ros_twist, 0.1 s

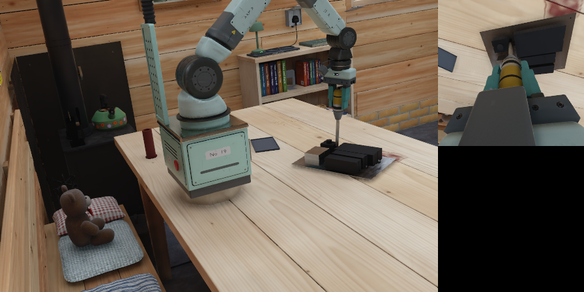R 491 -9 195, -4 6 -100, 44 -90 -7, 36. Camera -417 -1296 622, 32 89 -33, 92 -37 -11

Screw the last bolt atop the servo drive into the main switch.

twist: {linear: {x: 0.000, y: 0.006, z: -0.048}, angular: {x: 0.00, y: 0.00, z: 0.00}}
gripper: {position: 0.000}
